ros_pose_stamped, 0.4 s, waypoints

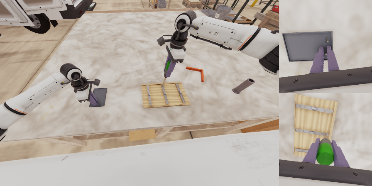R 545 -219 152, 1 2 -100, 100 -2 1, 37. L 459 248 15, -2 0 -100, -100 -7 2, 11. Base. Camera 140 -7 547, 56 -6 -82, -11 -99 0
right_pose: {position: {x: 0.5454, y: -0.2191, z: 0.1515}, orientation: {x: -0.712, y: -0.702, z: -0.012, w: 0.004}}
right_gripper: {position: 0.0374}
left_pose: {position: {x: 0.4594, y: 0.2475, z: 0.0152}, orientation: {x: 0.732, y: -0.682, z: -0.007, w: 0.004}}
left_gripper: {position: 0.0112}
base: {forward: 0.0000, left: 0.0000, turn_left: 0.000}

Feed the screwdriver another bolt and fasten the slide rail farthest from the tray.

right_pose: {position: {x: 0.5444, y: -0.2194, z: 0.1459}, orientation: {x: -0.712, y: -0.702, z: -0.009, w: 0.007}}
right_gripper: {position: 0.0272}
left_pose: {position: {x: 0.4594, y: 0.2453, z: 0.0131}, orientation: {x: 0.732, y: -0.681, z: -0.002, w: 0.001}}
left_gripper: {position: 0.0000}
base: {forward: -0.0002, left: -0.0001, turn_left: 0.000}
